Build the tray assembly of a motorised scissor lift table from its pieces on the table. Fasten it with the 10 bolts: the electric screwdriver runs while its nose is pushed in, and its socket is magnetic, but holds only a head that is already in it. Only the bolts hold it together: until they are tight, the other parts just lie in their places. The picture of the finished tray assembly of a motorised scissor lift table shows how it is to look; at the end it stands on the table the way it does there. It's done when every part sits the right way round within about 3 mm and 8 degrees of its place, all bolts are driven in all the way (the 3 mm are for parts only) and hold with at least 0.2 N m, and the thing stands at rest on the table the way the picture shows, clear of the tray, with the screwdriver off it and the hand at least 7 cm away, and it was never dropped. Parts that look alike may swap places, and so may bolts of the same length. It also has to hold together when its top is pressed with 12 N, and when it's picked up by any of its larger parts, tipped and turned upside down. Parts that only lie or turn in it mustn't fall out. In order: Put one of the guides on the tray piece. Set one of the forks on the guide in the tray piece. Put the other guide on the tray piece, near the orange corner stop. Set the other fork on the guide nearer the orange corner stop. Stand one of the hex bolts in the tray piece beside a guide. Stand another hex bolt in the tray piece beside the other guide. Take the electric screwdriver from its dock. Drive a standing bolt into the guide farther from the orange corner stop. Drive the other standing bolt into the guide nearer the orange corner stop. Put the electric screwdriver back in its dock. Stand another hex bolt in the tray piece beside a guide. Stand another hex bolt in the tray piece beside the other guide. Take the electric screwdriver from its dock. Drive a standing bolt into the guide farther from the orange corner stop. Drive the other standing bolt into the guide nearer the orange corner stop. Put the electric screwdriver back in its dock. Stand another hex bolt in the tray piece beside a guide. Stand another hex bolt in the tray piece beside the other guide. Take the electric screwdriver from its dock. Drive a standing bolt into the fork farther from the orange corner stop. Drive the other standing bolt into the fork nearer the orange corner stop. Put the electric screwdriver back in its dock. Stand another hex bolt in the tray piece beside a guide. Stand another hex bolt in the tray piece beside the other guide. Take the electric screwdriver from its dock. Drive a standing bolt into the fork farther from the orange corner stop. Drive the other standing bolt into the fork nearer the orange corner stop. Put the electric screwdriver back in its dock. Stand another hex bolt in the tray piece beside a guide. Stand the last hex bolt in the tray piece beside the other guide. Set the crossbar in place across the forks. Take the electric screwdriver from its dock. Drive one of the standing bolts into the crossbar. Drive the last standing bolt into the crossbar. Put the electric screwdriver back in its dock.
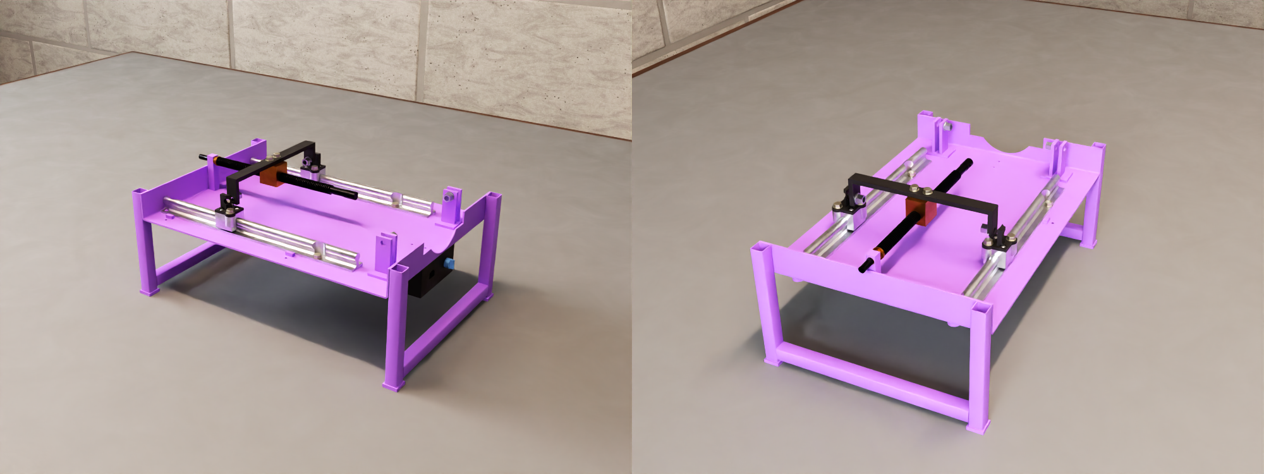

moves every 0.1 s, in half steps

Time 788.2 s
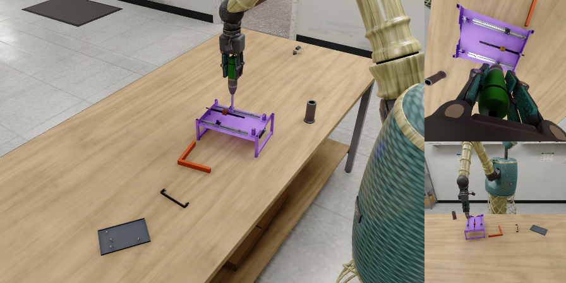C538 R517674581502600502412501547035e583537520

hold
hold
hold
hold
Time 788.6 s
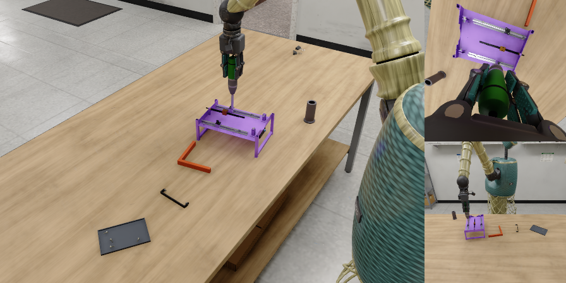C538 R517674581502600502412501547035e583537520

hold
hold
hold
hold
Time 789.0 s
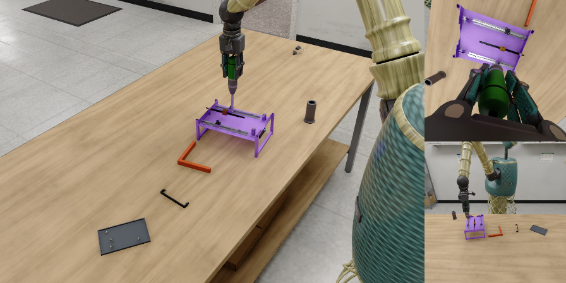C538 R517674581502600502412501547035e583537520

hold
hold
hold
hold
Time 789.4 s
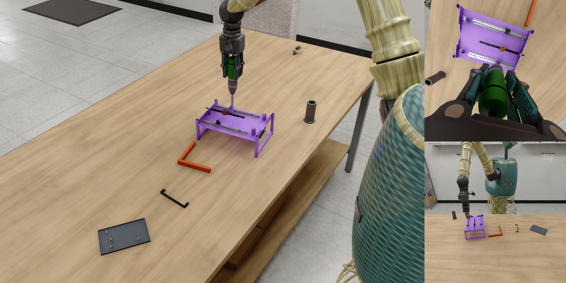C538 R517674581502600502412501547035e583537520

hold
hold
hold
hold
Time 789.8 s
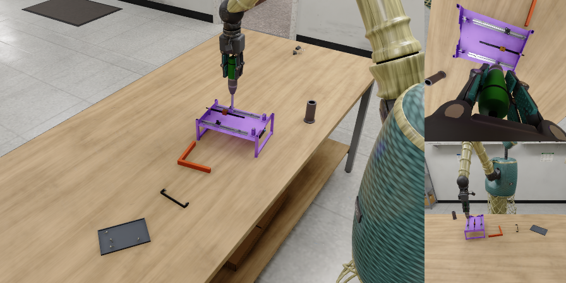C538 R517674581502600502412501547035e583537520

hold
hold
hold
R499506499
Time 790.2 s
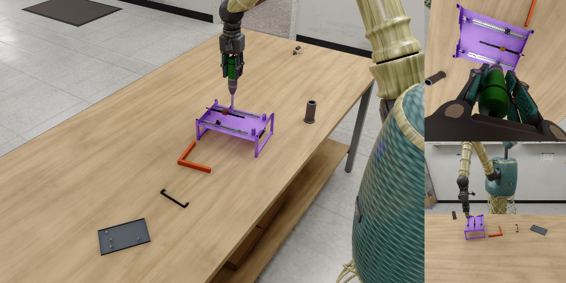C538 R517674581502600502412501547035e583537520

R497502500499500501500
R497500500
R497494500499500501500
R497486500
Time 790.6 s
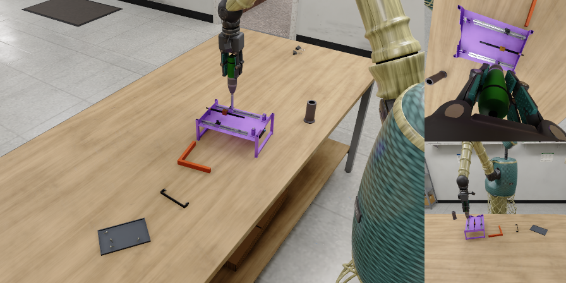C538 R516673581503600501412502547035e582537520

R499476496500500500500
R500462492
R506450483
R512444478
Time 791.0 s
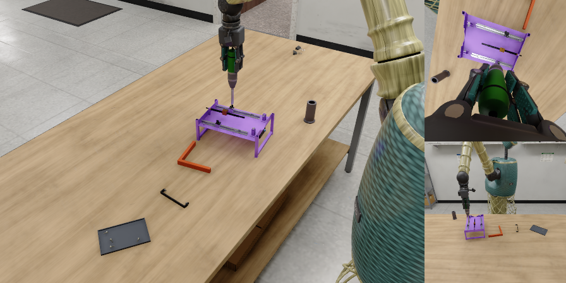C538 R517665579503600501412502547035e585534517

R516446471
R519448462
R525454448e514464437
R530460438e495458411
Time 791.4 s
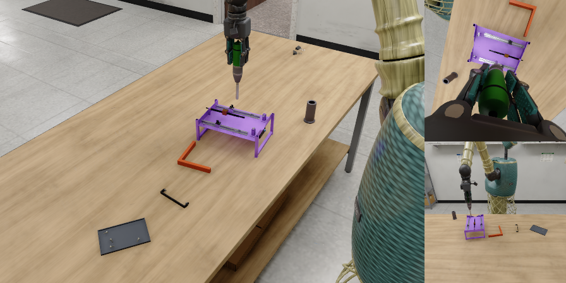C538 R522656570503600501412502547035e591527507

R530470427e481460396
R533484419e468466389
R533502424e462476395
R530520430
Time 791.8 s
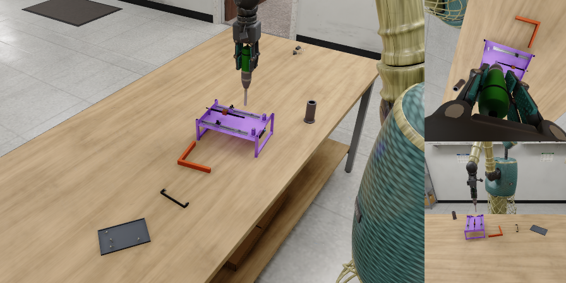C538 R528654553503600501412502547035e585519483

R525532440
R525536451e493496479
R522536462
R515536469
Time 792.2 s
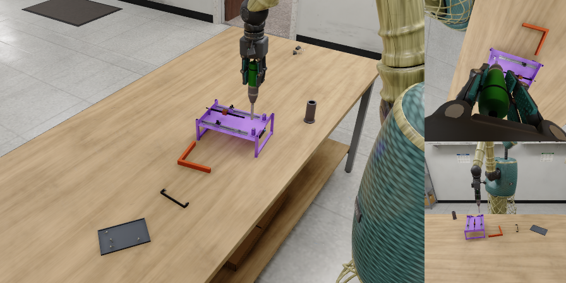C538 R533663543503600501412502547035e584518478

R509532480
R503524492
R500516497
R500508497
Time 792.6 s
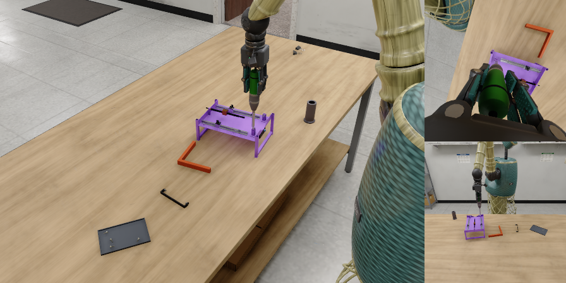C538 R534669541503600501412502547035e582519480

R500502497
R501498499
hold
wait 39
R500498500
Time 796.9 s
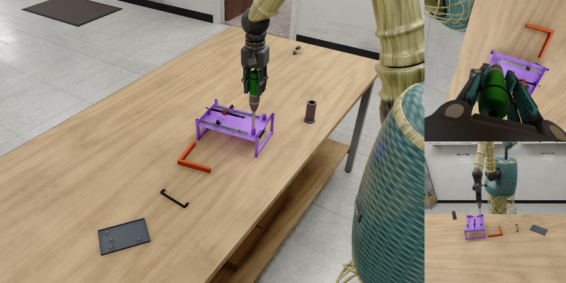C538 R534669541503600501412502547035e581520481

R500500500
R499502499
R499504499
R500506500
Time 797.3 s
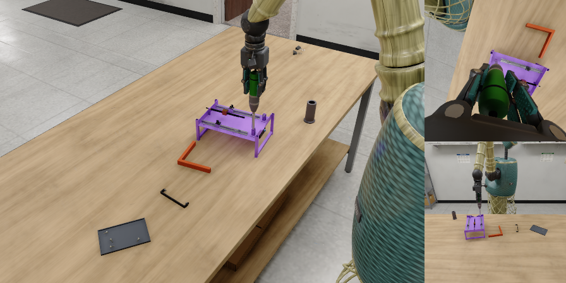C538 R534670541503600501412502547035e580520481

R500508500
R500508500500500500500
hold
hold
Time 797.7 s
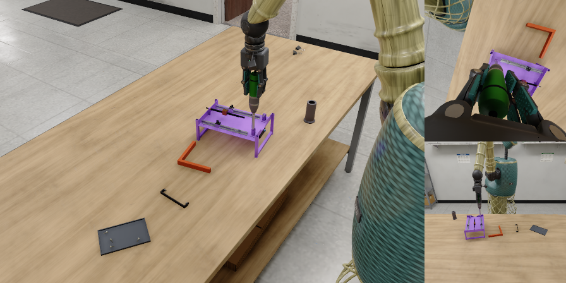C538 R533671541503600501412502547035e580520482

R500504500
hold
hold
hold
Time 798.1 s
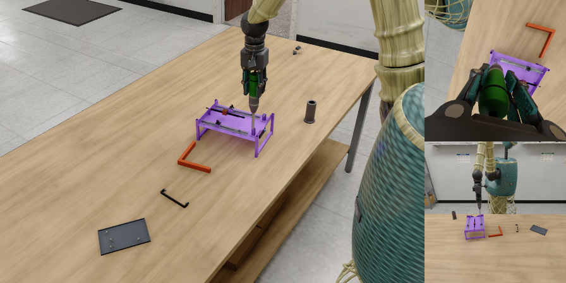C538 R533671542503600501412502547035e580520482

hold
hold
hold
hold
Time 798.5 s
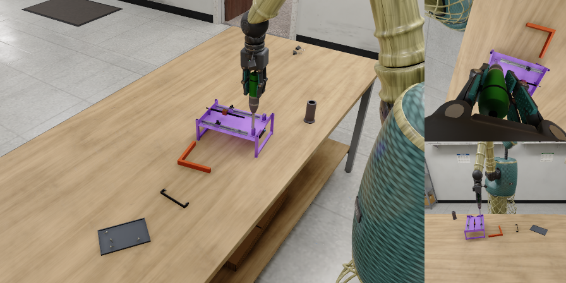C538 R533671542503600501412502547035e580520482

hold
hold
hold
R500500497
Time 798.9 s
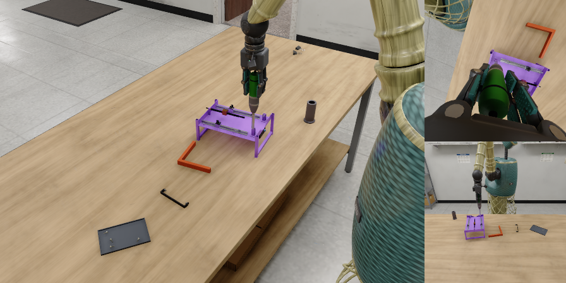C538 R533671542503600501412502547035e580520482

R500494497
R501486499
R500478500
R499466499
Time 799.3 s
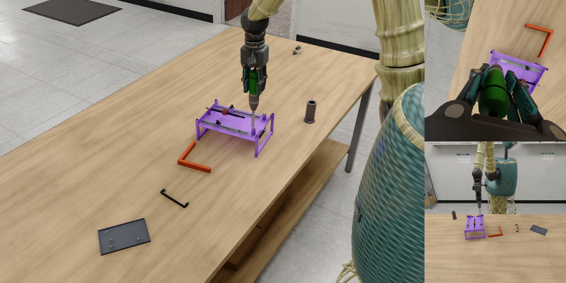C538 R533668542503600501412502547035e582520480

R494460497
R484456504
R474456514
R464464521e489504491
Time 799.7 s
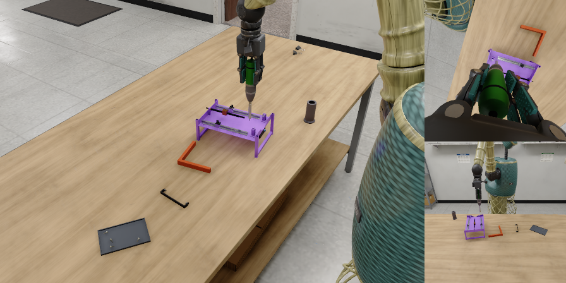C538 R530660543503600501412502547035e584518477

R454470525
R441476529
R433484534
R429496535
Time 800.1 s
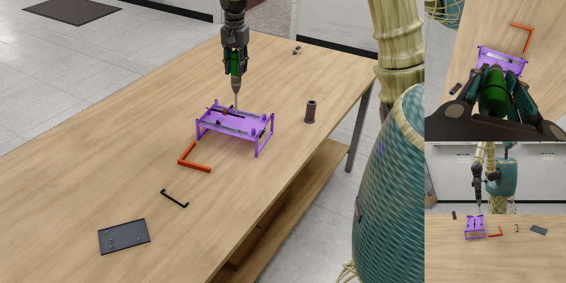C538 R516655551504600501412503547035e578521480

R430508534501500501500e446526524
R440514527
R453518520
R467526515
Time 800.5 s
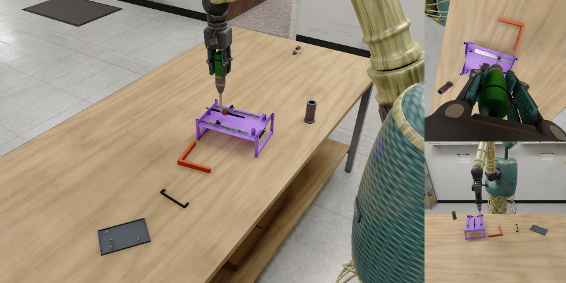C538 R504659557504600501412503547035e567527486

R479532512501500501500
R487532507
R494528503
R499522501
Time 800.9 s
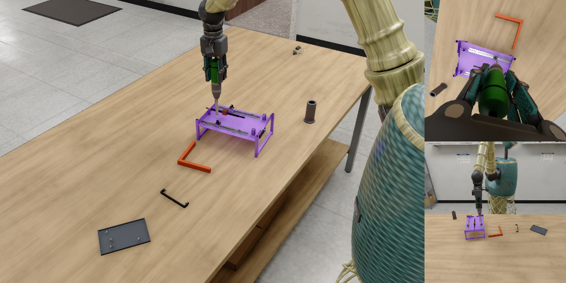C538 R501666559503600502412502547035e562531490

R501520499
R501514499
R501506499
hold
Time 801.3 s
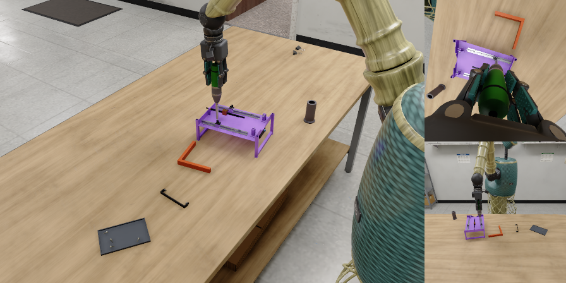C538 R501670559503600502412502547035e560532492

hold
hold
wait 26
R500496497
R499500496
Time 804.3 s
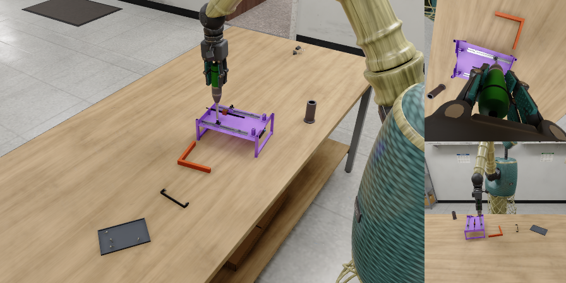C538 R501670559503600502412502547035e560532492

R499502496
R499502496
R500502497
R501496499
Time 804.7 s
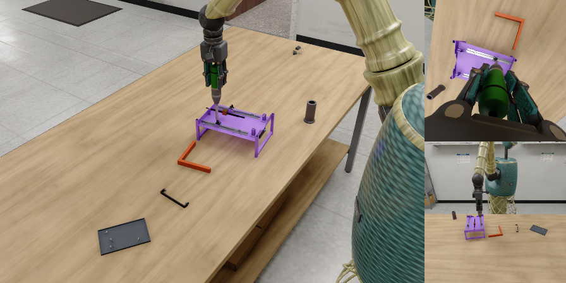C538 R501671558503600502412502547035e560533492

hold
hold
hold
hold
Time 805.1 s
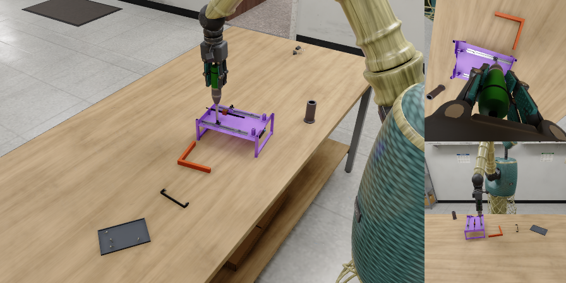C538 R501671558503600502412502547035e560533492

hold
hold
hold
hold
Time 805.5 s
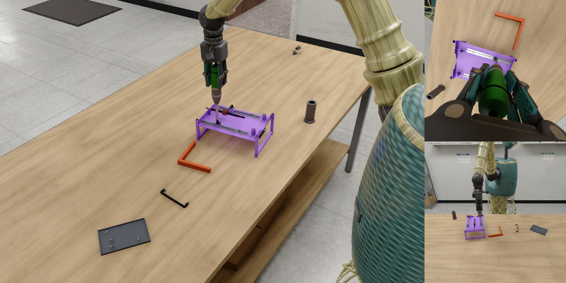C538 R501671558503600502412502547035e560533492

hold
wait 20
R500494497
hold
R501498499
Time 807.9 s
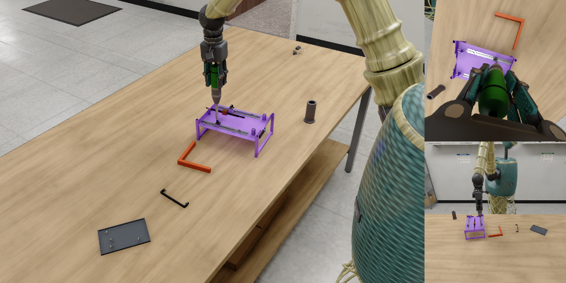C538 R501671558503600502412502547035e560533492

R500502500
R500504500
R500506500
R501506499
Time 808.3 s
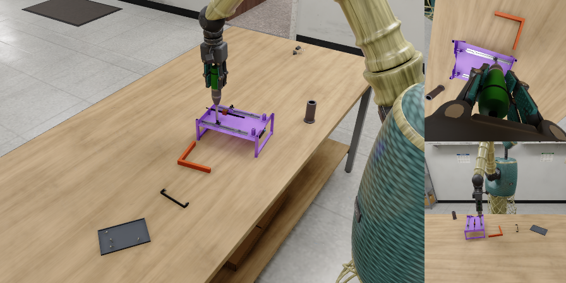C538 R501672558503600502412502547035e559533493

R501496499
hold
hold
hold
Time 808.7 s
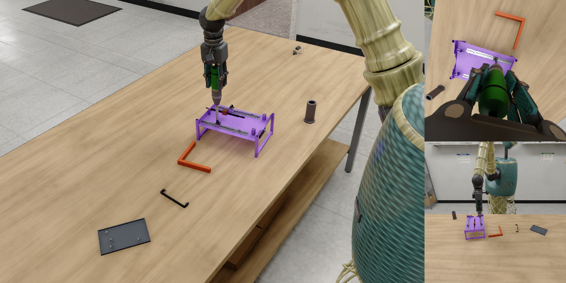C538 R501672558503600502412502547035e559533493

hold
hold
hold
hold
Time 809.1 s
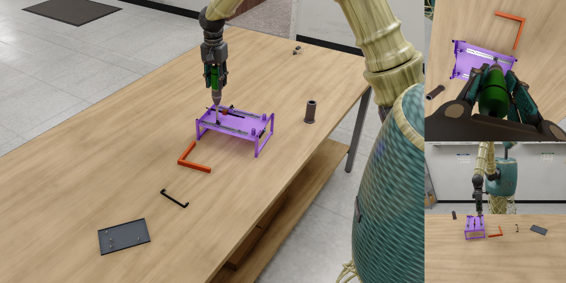C538 R501672558503600502412502547035e559533493

hold
hold
R501500499
R501504499
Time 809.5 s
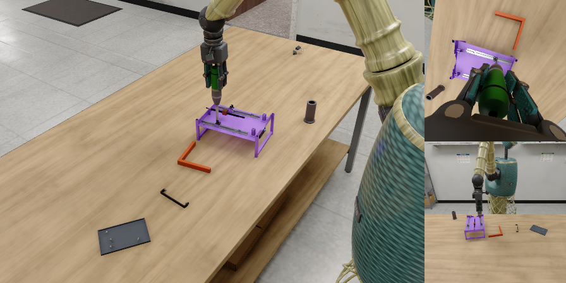C538 R501672558503600502412502547035e559533493

R499506499
R499506499
hold
R500504500
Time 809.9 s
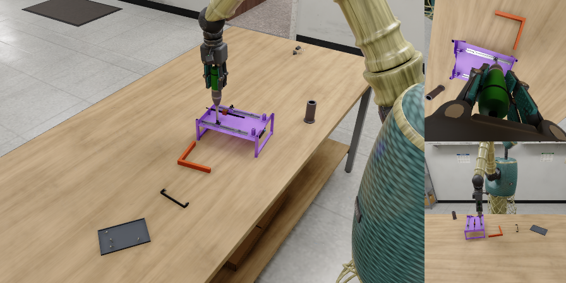C538 R501673558504600502412502547035e559534493

R500506500
hold
hold
hold
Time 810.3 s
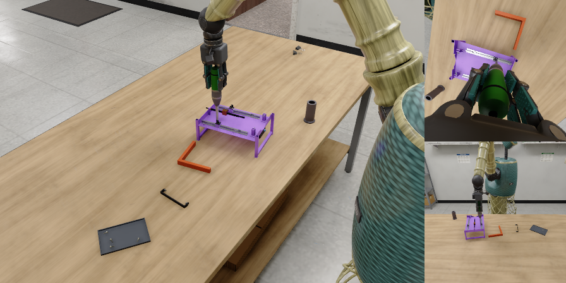C538 R501673558504600502412502547035e559534493

hold
R501506499
hold
hold
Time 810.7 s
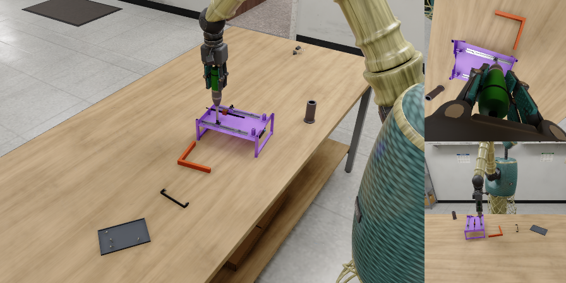C538 R501673558503600502412502547035e559534493

hold
R500506500
hold
R500506500
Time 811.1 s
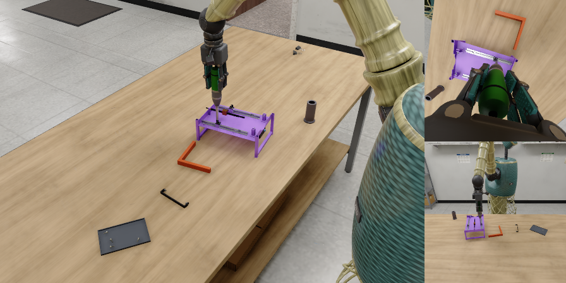C538 R501673558503600502412502547035e559534493

hold
hold
hold
R500506500
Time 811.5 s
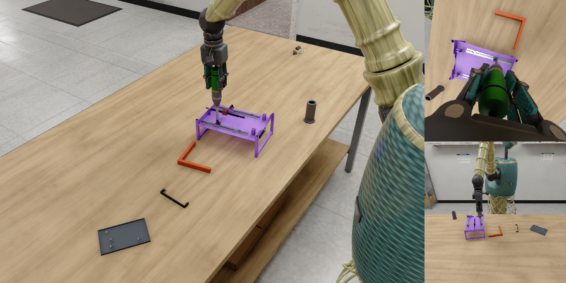C538 R501673558503600502412502547035e559534493

hold
hold
R500506500
hold
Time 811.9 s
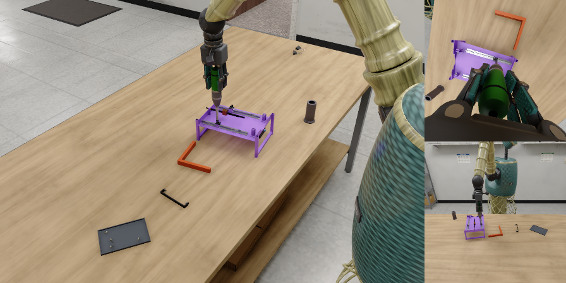C538 R501674558503600502412502547035e559534494

hold
R500506500
hold
hold
